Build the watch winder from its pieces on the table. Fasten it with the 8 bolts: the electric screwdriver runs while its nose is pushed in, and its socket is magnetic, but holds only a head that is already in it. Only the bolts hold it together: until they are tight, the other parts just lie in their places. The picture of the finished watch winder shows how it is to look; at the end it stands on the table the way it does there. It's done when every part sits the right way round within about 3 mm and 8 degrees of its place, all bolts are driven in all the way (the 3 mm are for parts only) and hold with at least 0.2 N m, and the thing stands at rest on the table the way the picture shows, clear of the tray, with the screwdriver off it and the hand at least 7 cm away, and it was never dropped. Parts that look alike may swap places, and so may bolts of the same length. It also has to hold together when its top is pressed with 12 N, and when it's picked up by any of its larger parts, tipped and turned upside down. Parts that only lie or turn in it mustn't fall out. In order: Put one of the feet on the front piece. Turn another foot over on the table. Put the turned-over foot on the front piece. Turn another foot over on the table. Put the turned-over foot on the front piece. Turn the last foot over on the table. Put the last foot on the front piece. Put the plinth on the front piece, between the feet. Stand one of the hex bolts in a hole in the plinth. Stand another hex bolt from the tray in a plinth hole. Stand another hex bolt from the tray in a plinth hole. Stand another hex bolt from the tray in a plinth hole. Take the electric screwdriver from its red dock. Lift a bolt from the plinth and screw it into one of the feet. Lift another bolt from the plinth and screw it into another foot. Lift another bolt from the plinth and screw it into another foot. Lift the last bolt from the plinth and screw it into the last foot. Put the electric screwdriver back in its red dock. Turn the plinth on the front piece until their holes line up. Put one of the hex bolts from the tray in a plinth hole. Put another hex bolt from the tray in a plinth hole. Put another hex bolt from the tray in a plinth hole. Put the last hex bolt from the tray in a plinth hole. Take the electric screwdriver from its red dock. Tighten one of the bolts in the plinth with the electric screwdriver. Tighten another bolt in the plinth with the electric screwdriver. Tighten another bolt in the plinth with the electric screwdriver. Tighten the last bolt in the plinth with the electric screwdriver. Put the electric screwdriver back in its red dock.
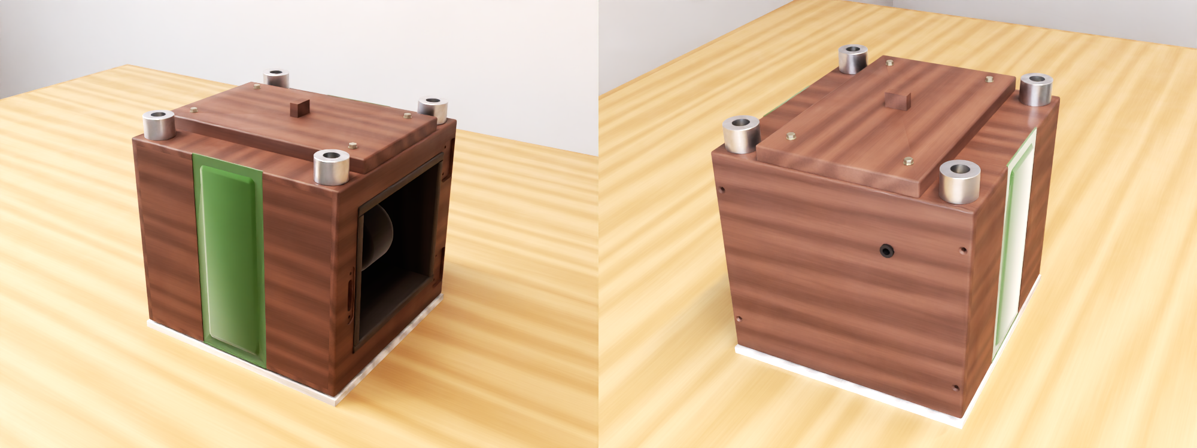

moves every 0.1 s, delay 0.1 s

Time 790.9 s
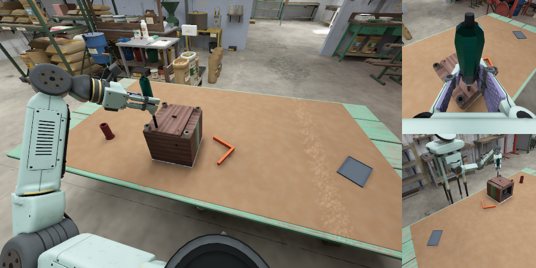C543 R455569365570551551558501419029e416598267 E514543

hold
hold
hold
hold
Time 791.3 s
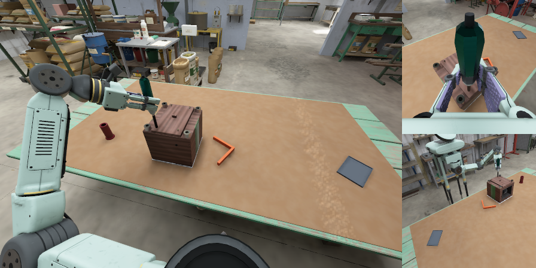C543 R455569365570551551558501419029e416598266 E514543

hold
hold
hold
hold
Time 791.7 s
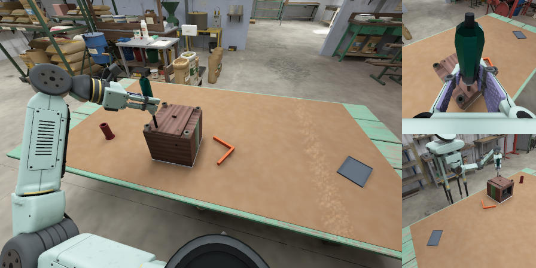C543 R455569365570551551558501419029e416598266 E514543

hold
hold
hold
hold
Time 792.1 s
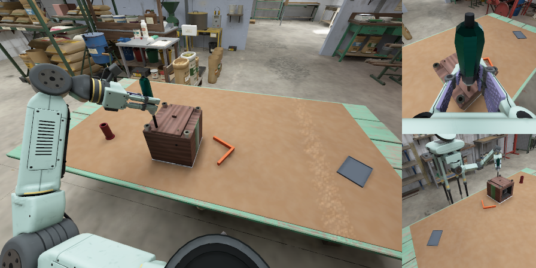C543 R455569365570551551558501419029e416598266 E514543

hold
hold
hold
hold
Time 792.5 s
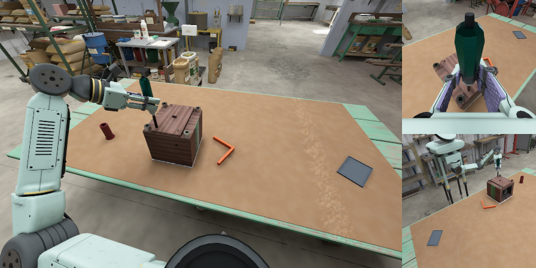C543 R455569365570551551558501419029e416598266 E514543

hold
hold
hold
hold
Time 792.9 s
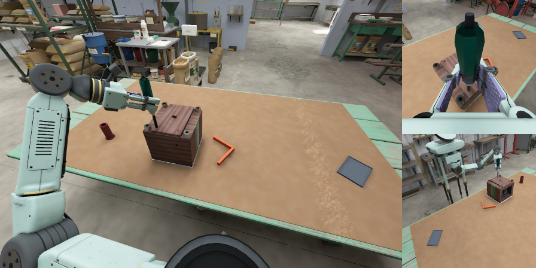C543 R455569365570551551558501419029e416598266 E514543

hold
hold
hold
hold
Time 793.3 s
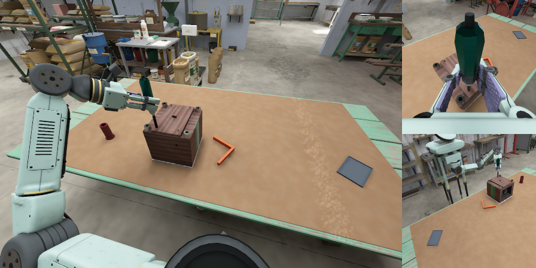C543 R455569365570551551558501419029e416598266 E514543

R501505502
R501500501
R501494501
R502486500
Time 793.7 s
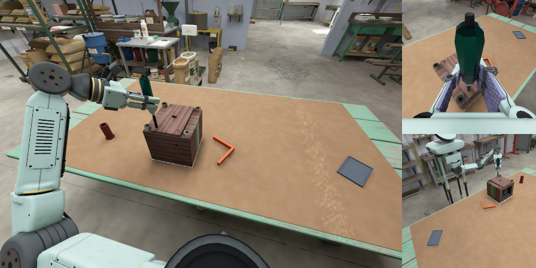C543 R455568365570551550558501419029e416597267 E514543

R506479499
R515477497
R525483496
R532491495
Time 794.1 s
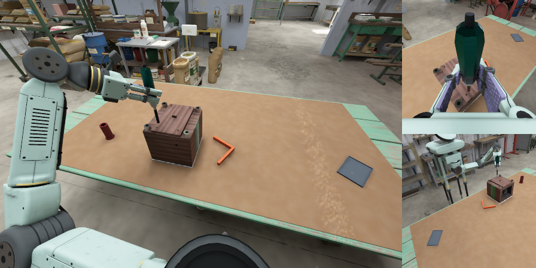C543 R459560364570551550558501418029e416592268 E514543

R535497493
R533500494
R527500495
R518500496
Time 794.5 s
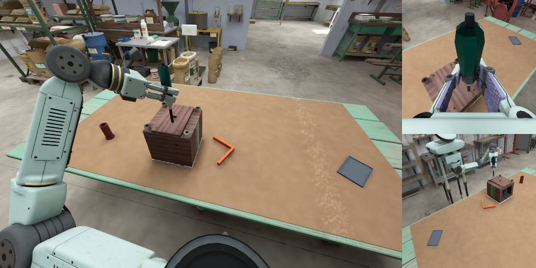C543 R474559362570551550558501419029e416591269 E514543

R511499497
R506499499
R504499499
hold
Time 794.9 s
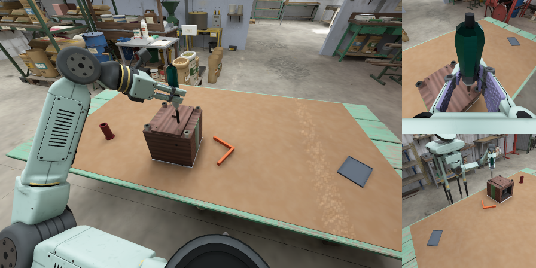C543 R478559361570551550558501419029e416591269 E514543

hold
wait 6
R500500500
R499501500
R499503499
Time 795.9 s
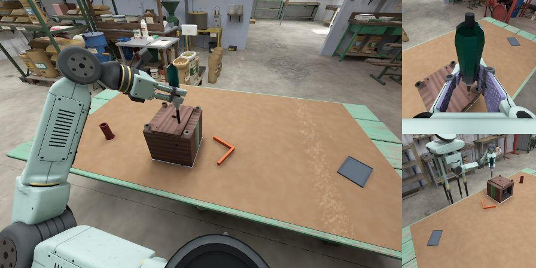C543 R479559361570551550558501418029e416592269 E514543

R497505498
R496507498
R496507498499500499500
R497507498
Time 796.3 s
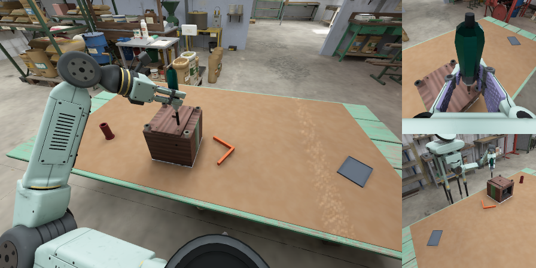C543 R478561360570551550558501419029e416594268 E514543

R498507499
R500506499
R500505499
R500504499
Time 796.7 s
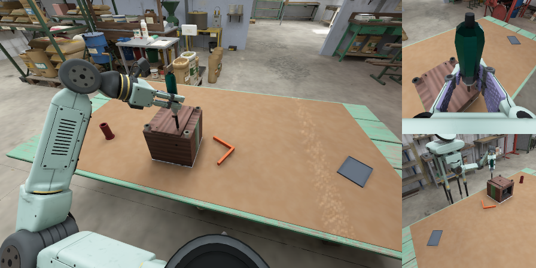C543 R477564360570551550558499419029e416596267 E514543

R500503500
R500502500
R500502500
hold
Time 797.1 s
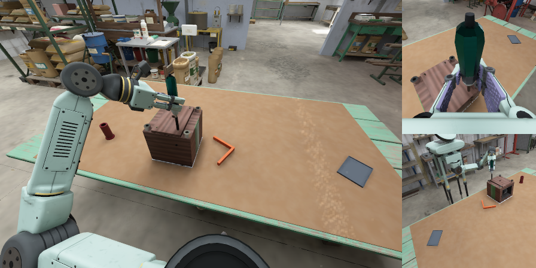C543 R477566360570551549558499418029e416597267 E514543

hold
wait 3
R500501501
R500502501
R500504500
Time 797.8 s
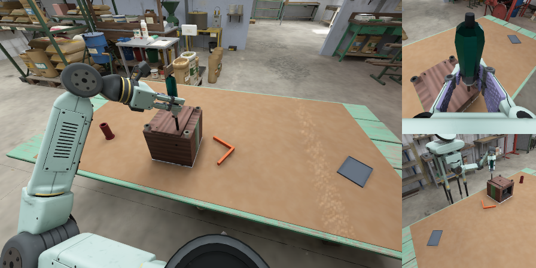C543 R477566360570551550558500419029e416597267 E514543

hold
R501504501
hold
R501504501
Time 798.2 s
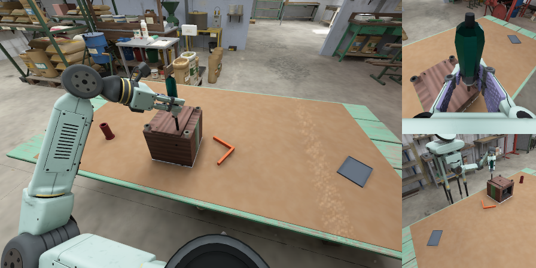C543 R477567360570551550558500419029e416598267 E514543

hold
R500504501
R500504501
hold
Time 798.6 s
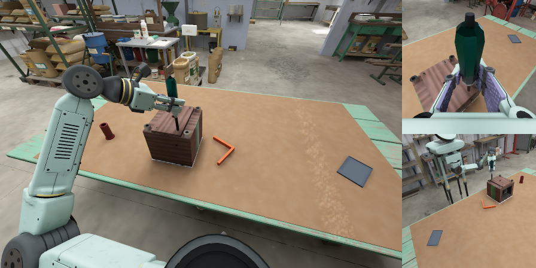C543 R477567360570551550558500419029e416598266 E514543

R501505501
hold
hold
hold
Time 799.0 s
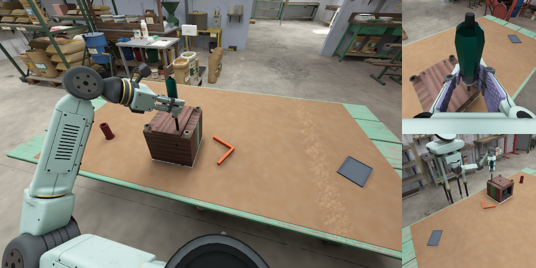C543 R477567360570551550558500419029e416599266 E514543

R501504501
R501505501
hold
hold
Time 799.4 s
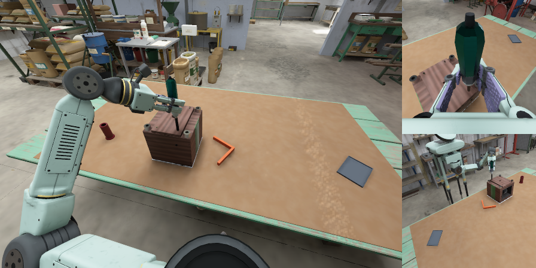C543 R477567360570551550558500419029e416599266 E514543

hold
R501505501
hold
hold
